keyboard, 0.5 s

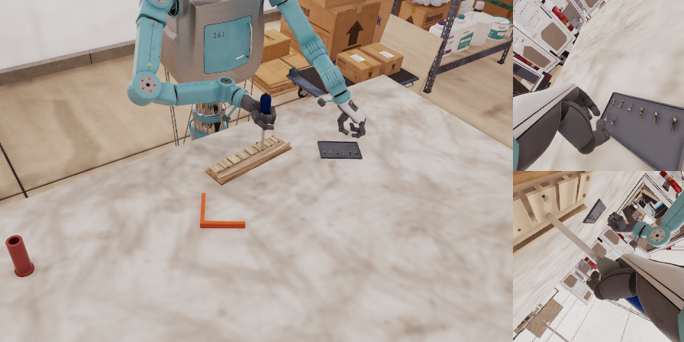R 95 903 1319, 27 6 -96, 96 3 27, 0, tips 37 63 103, 20 34 73, 5 33 72. L 395 1016 1442, 0 100 1, -90 0 44, 3, tips 18 -34 106, 18 -60 108, 6 -44 74. Base. Camera 1060, 4 64 77, 100 -6 0

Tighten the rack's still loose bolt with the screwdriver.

R> d27 r1 w7 k3 j11 L> x1
